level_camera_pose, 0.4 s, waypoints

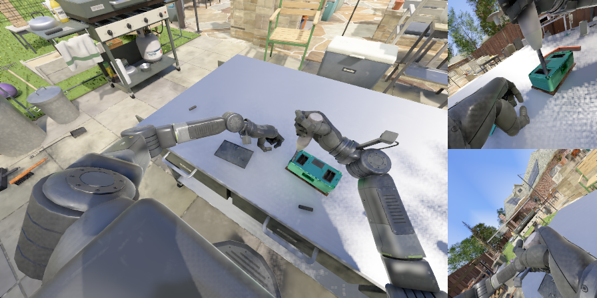R 178 334 349, -99 -7 10, 11 -17 98, 0, tips 37 64 103, 20 35 73, 6 34 74, -9 29 70, -21 27 69. L 185 553 417, 37 91 -17, -91 33 -25, 1, tips 18 -35 106, 18 -59 108, 6 -43 74, -10 -40 66, -21 -39 59. Base. Head 36 50. Camera 589, -3 79 61, 100 4 0
R545583337401493510511483598000t500500500i500500500m500500500r500500500l500500500 L546638354537591483409533475001t500500500i500500500m500500500r500500500l500500500 B500500500 E500500

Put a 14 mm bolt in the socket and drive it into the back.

R545584338401493510511483598000t498510494i500509478m498507477r499511476l499513477 Ll500500499
